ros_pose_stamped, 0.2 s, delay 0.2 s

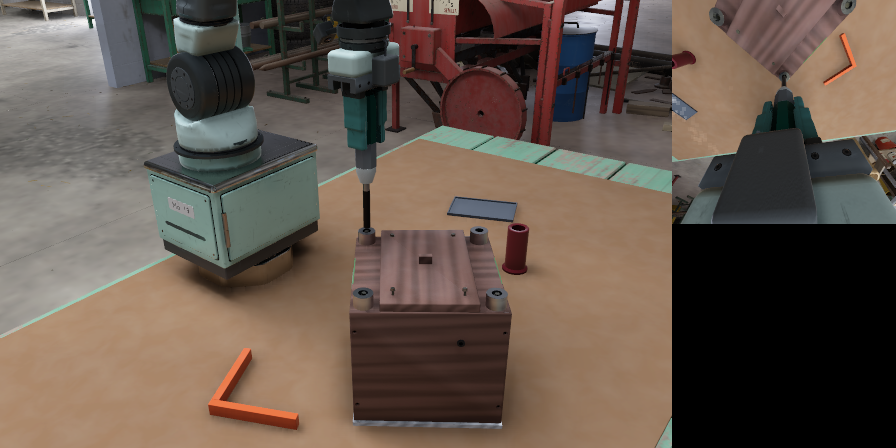R 364 -49 354, 0 0 -100, -1 -100 0, 29. Camera 890 -694 634, -61 66 -45, 75 66 -4
pose: {position: {x: 0.3635, y: -0.0490, z: 0.3537}, orientation: {x: 1.000, y: -0.006, z: 0.002, w: 0.002}}
gripper: {position: 0.0290}

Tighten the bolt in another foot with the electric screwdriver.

pose: {position: {x: 0.3629, y: -0.0490, z: 0.3459}, orientation: {x: 1.000, y: -0.006, z: 0.001, w: 0.002}}
gripper: {position: 0.0001}
